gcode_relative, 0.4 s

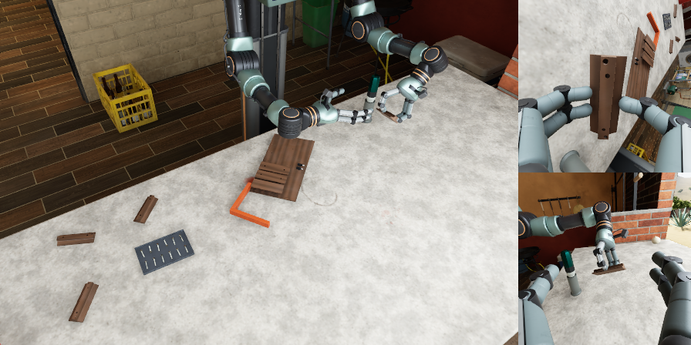R 542 -86 249, 5 100 -4, 100 -6 -3, 118, tips 0 -68 145, 12 67 147, -12 67 146. L 556 74 143, -1 -72 -69, -45 -62 64, 30, tips 0 25 130, 12 -22 131, -12 -22 131. Base. Camera 1256 -883 964, -60 38 -70, 53 85 0

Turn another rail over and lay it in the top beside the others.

T1 G91 G1 X-1.8 Y24.6 Z-0.3 A1.8 B-1.4 C1.9 S118.0
T2 G91 G1 X-7.8 Y-41.0 Z55.9 A-25.3 B15.4 C4.6 S15.0
